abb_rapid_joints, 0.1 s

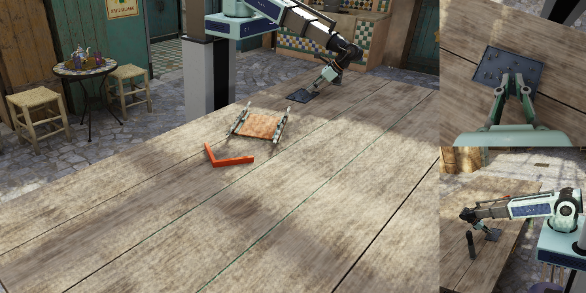R joints 2 72 100 100 -19 -108 -28, 542 -89 35, -59 -29 -76, -44 90 0, 11. Torso joints 680. Base. Camera 1290 -1474 610, -60 63 -50, 73 68 0
MoveAbsJ [2.0,72.0,99.6,99.6,-19.3,-108.5,-28.2], vmax, fine, tool0;
g_MoveTo 10.7;
Set_torso [680.0];
Set_base [0.0,0.0,0.0];

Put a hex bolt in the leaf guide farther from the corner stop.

MoveAbsJ [2.3,71.4,101.7,101.7,-18.5,-108.3,-26.9], vmax, fine, tool0;
